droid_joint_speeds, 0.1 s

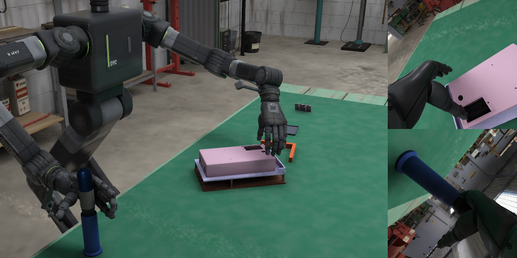R joints 43 93 -95 105 -69 -49 65, 404 -580 141, 70 -71 -7, 70 70 -13, 96, tips 15 -12 123, 21 106 124, 4 106 125, -13 107 121, -28 105 102. L joints 65 18 -59 62 75 -61 -19, 600 43 118, -8 -7 -99, -61 79 -1, 96, tips 15 12 123, 22 -105 124, 4 -106 126, -13 -107 122, -28 -102 103. Torso joints 309. Base. Camera 1086 -1271 719, -46 81 -37, 87 49 -1

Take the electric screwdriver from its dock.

[0.00, -0.02, 0.02, -0.05, -0.01, 0.03, 0.02, 0.00, 0.000, 0.000, 0.000, 0.000, 0.000, 0.000, 0.000, 0.000, 0.000, 0.000, 0.000, 0.000, 0.000, 0.000, 0.000, 0.00, 0.00, 0.00, 0.00, 0.00, 0.00, 0.00, 0.00, 0.000, 0.000, 0.000, 0.000, 0.000, 0.000, 0.000, 0.000, 0.000, 0.000, 0.000, 0.000, 0.000, 0.000, 0.000, 0.000, 0.000, 0.000, 0.00]
